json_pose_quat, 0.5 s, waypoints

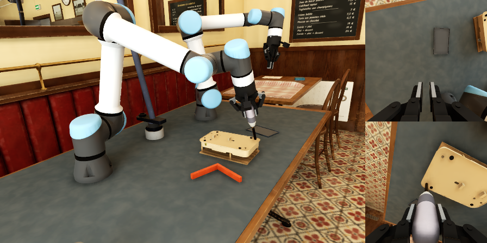R 536 9 970, -1 46 -89, -90 -40 -19, 33. L 428 538 1092, 0 -26 -97, -29 -93 25, 11. Camera 913 -887 1257, -59 74 -32, 79 61 -6
{"right": {"position": [0.536, 0.009, 0.970], "rotation": [0.198, -0.826, 0.511, 0.131], "gripper": 0.033}, "left": {"position": [0.428, 0.538, 1.092], "rotation": [0.129, 0.981, -0.143, 0.016], "gripper": 0.011}}

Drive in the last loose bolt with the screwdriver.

{"right": {"position": [0.536, 0.005, 0.983], "rotation": [0.188, -0.828, 0.513, 0.126], "gripper": 0.023}}
